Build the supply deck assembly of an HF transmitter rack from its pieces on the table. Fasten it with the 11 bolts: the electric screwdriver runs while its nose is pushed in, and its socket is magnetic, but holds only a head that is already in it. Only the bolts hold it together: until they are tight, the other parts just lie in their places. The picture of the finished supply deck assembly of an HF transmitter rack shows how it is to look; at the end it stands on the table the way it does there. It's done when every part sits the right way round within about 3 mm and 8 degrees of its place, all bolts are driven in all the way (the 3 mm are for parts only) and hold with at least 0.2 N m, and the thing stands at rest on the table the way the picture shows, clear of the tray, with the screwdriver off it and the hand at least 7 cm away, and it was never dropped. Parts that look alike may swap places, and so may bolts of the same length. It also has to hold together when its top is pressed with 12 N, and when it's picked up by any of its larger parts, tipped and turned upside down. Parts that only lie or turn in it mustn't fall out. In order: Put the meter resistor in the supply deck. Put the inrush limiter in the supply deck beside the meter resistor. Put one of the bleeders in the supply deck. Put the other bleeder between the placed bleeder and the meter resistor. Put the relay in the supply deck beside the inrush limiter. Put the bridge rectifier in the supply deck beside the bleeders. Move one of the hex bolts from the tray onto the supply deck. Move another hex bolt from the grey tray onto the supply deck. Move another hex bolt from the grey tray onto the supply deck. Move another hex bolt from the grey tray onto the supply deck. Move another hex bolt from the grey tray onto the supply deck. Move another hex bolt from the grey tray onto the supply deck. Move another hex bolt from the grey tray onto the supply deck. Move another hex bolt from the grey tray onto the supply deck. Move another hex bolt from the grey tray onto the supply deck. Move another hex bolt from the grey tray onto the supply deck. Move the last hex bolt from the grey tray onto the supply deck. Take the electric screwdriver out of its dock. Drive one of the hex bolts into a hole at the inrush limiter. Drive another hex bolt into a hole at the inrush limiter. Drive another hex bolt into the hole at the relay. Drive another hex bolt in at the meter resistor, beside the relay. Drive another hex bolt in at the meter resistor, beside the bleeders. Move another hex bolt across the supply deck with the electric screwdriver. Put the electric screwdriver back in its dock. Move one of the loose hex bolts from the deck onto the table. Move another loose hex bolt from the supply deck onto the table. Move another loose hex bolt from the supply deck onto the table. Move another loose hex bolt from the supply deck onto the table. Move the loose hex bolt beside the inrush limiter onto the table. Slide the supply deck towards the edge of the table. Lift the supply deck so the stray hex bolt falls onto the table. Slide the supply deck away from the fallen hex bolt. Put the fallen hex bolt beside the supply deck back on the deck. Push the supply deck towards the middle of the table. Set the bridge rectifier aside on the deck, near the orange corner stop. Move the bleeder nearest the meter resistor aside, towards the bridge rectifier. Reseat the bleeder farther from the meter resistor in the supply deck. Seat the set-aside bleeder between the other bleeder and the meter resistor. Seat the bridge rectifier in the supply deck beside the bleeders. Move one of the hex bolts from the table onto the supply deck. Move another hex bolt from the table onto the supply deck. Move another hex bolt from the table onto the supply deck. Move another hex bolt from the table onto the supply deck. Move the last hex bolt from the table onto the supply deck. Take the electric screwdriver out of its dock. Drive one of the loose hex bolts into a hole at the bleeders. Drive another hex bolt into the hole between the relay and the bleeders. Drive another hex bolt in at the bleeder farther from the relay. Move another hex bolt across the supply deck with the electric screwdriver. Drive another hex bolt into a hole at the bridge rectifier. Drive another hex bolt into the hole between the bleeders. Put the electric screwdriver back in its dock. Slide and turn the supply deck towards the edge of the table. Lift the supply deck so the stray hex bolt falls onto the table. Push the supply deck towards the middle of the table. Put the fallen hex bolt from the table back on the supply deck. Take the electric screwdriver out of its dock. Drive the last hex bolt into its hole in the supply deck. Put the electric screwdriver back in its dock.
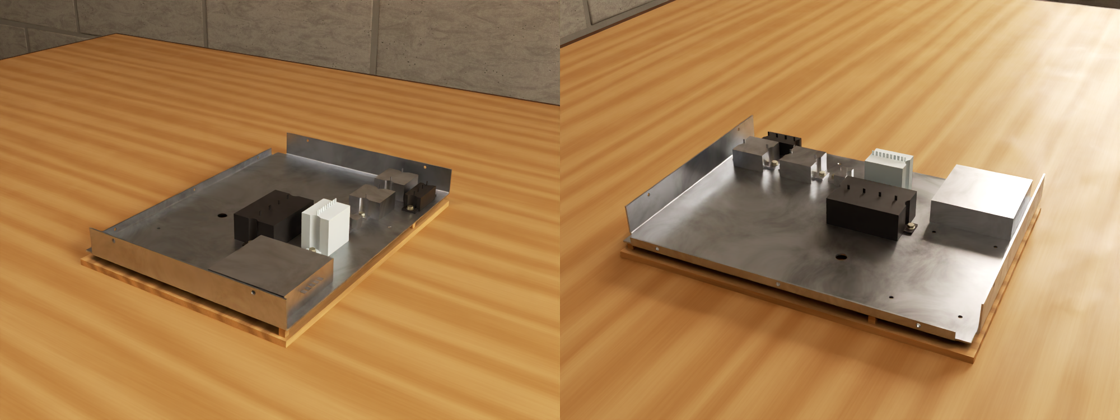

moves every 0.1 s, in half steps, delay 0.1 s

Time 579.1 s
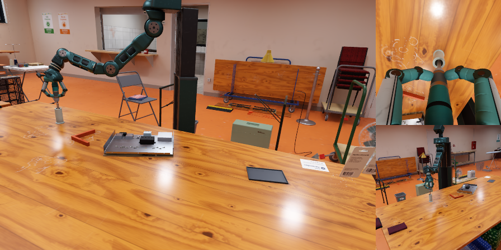C520 R316585580500600499563501577024t500481636i519511636m483510636e390545606

R500438500i479489483m520489483
R501448502i479489483m520489483
R500458503i479489483m520489483
R500472503i479489484
